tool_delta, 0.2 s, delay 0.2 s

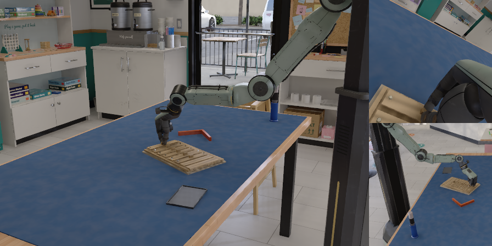R -98 595 1758, 0 100 -1, -48 1 88, 0, tips 20 47 147, 22 65 148, 8 54 76, -13 52 67. Base. Camera 637, 0 28 96, 100 1 0

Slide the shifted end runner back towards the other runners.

R500500500t501508497i501493498m500500500r500500500
